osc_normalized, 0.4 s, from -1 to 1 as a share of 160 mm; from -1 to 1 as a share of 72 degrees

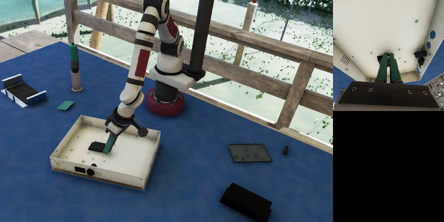R 399 21 35, 15 -29 -95, 99 11 12, 6. Camera 969 546 768, -71 -39 -58, -54 84 9

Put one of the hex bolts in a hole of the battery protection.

[0.008, 0.004, 0.021, 0.000, 0.000, 0.000, 1.00]
